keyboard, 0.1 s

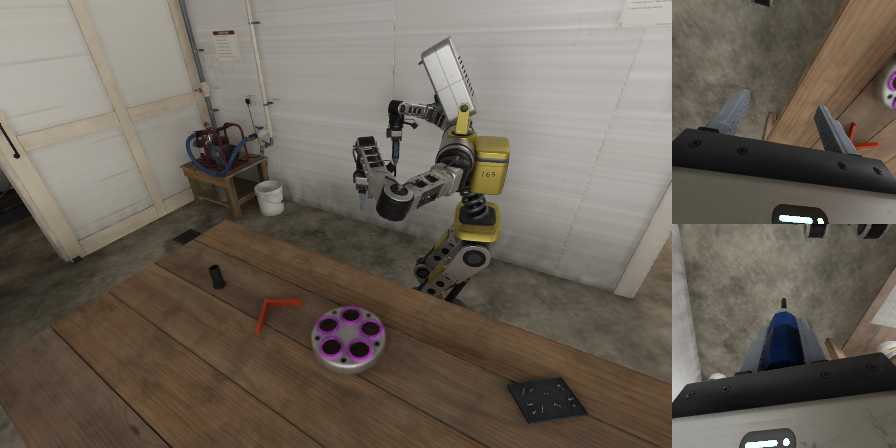R 246 591 1533, 0 100 0, -11 0 -99, 33. L 73 592 1066, 0 100 0, -35 0 -94, 82. Base. Camera 854, -4 54 84, 100 7 0

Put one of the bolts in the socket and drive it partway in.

R> x10 B -30 0 -0.1
